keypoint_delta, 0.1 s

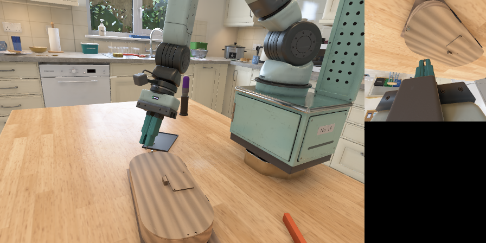R -73 246 510, -23 89 -39, 90 5 -44, 5. Camera 370, 2 35 94, 100 -7 0

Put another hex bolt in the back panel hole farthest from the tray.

R508488437513512522522512522
